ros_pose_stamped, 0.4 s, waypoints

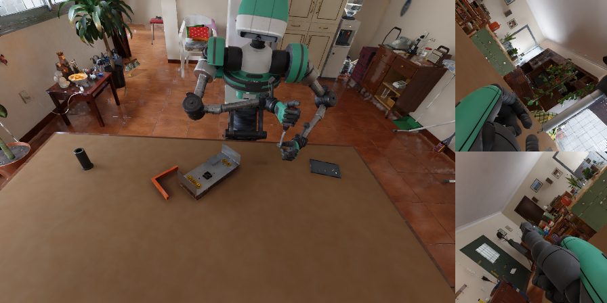R 467 168 1100, 39 92 10, 91 -40 12, 0, tips 66 94 80, 21 36 69, 5 32 58, -12 29 54, -27 36 68. L 453 105 903, 22 -96 19, -97 -24 -9, 1, tips 17 -35 107, 18 -59 107, 6 -43 74, -10 -40 66, -21 -40 60. Base. Camera 1157 -175 1515, -74 5 -68, 1 100 7
right_pose: {position: {x: 0.4671, y: 0.1680, z: 1.0998}, orientation: {x: -0.536, y: -0.406, z: -0.641, w: 0.371}}
right_gripper: {position: 0.0000}
right_thumb: {thumb_x: 0.0659, thumb_y: 0.0943, thumb_z: 0.0797}
right_index: {index_x: 0.0215, index_y: 0.0363, index_z: 0.0686}
right_middle: {middle_x: 0.0053, middle_y: 0.0317, middle_z: 0.0578}
right_ring: {ring_x: -0.0115, ring_y: 0.0292, ring_z: 0.0543}
right_little: {little_x: -0.0273, little_y: 0.0359, little_z: 0.0676}
left_pose: {position: {x: 0.4532, y: 0.1052, z: 0.9028}, orientation: {x: 0.481, y: -0.420, z: 0.623, w: 0.453}}
left_gripper: {position: 0.0010}
left_thumb: {thumb_x: 0.0171, thumb_y: -0.0351, thumb_z: 0.1066}
left_index: {index_x: 0.0183, index_y: -0.0589, index_z: 0.1075}
left_middle: {middle_x: 0.0059, middle_y: -0.0432, middle_z: 0.0740}
left_ring: {ring_x: -0.0097, ring_y: -0.0400, ring_z: 0.0661}
left_little: {little_x: -0.0212, little_y: -0.0395, little_z: 0.0597}
base: {forward: 0.0000, left: 0.0000, turn_left: 0.000}

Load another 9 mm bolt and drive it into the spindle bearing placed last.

right_pose: {position: {x: 0.5277, y: 0.0229, z: 1.0936}, orientation: {x: -0.548, y: -0.399, z: -0.646, w: 0.353}}
right_thumb: {thumb_x: 0.0640, thumb_y: 0.0953, thumb_z: 0.0797}
right_index: {index_x: 0.0221, index_y: 0.0374, index_z: 0.0651}
right_middle: {middle_x: 0.0052, middle_y: 0.0349, middle_z: 0.0568}
right_ring: {ring_x: -0.0119, ring_y: 0.0312, ring_z: 0.0510}
right_little: {little_x: -0.0280, little_y: 0.0370, little_z: 0.0649}
left_pose: {position: {x: 0.4680, y: 0.0538, z: 0.8950}, orientation: {x: 0.590, y: -0.521, z: 0.493, w: 0.370}}
left_gripper: {position: 0.0009}
left_thumb: {thumb_x: 0.0172, thumb_y: -0.0352, thumb_z: 0.1066}
left_index: {index_x: 0.0182, index_y: -0.0585, index_z: 0.1078}
left_middle: {middle_x: 0.0058, middle_y: -0.0431, middle_z: 0.0737}
left_ring: {ring_x: -0.0098, ring_y: -0.0400, ring_z: 0.0660}
left_little: {little_x: -0.0211, little_y: -0.0395, little_z: 0.0597}
base: {forward: 0.0000, left: -0.0001, turn_left: 0.000}
